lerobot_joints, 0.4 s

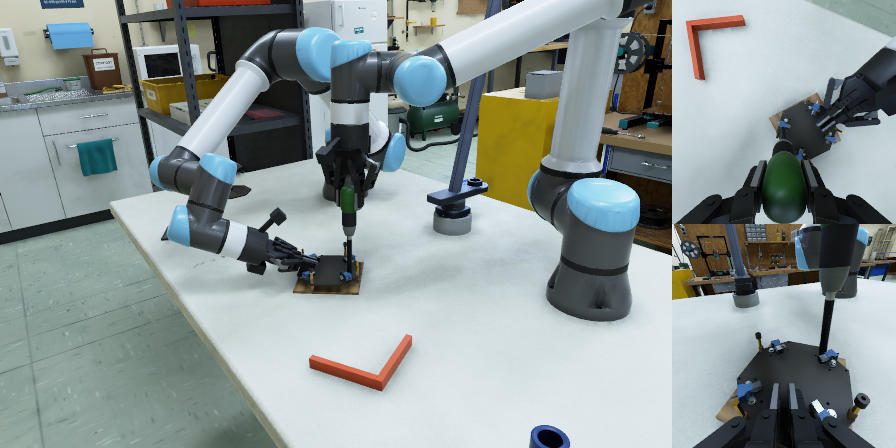R joints 19 45 80 67 56 22, 452 -3 804, -84 30 -45, 35 94 -4, 8. L joints 31 -3 115 115 92 53, 384 78 962, 6 1 -100, 37 -93 1, 36. Camera 917 860 1295, -50 -78 -38, -83 55 -5
{"right_j1.pos": 18.8, "right_j2.pos": 45.3, "right_j3.pos": 79.9, "right_j4.pos": 67.4, "right_j5.pos": 56.1, "right_j6.pos": 22.1, "right_grip.pos": 9, "left_j1.pos": 31.4, "left_j2.pos": -2.6, "left_j3.pos": 115.2, "left_j4.pos": 115.4, "left_j5.pos": 92.5, "left_j6.pos": 52.8, "left_grip.pos": 42}

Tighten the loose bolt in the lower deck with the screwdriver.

{"right_j1.pos": 19.0, "right_j2.pos": 45.5, "right_j3.pos": 80.5, "right_j4.pos": 68.7, "right_j5.pos": 56.4, "right_j6.pos": 22.8, "right_grip.pos": 11, "left_j1.pos": 31.3, "left_j2.pos": -3.0, "left_j3.pos": 114.4, "left_j4.pos": 114.1, "left_j5.pos": 92.5, "left_j6.pos": 52.6, "left_grip.pos": 31}
